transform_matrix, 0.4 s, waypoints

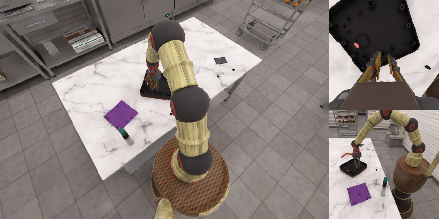R 611 -217 92, 0 -1 -100, -96 -29 0, 21. Base. Camera 32 154 972, 38 -30 -88, -62 -78 1
matrix: 0.289 -0.957 -0.002 0.611 -0.957 -0.289 -0.005 -0.217 0.004 0.003 -1.000 0.092; gripper: 0.021
base: 0.000 0.000 0.000

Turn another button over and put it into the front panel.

matrix: 0.289 -0.957 -0.001 0.611 -0.957 -0.289 -0.002 -0.220 0.002 0.001 -1.000 0.092
base: -0.017 -0.060 0.000
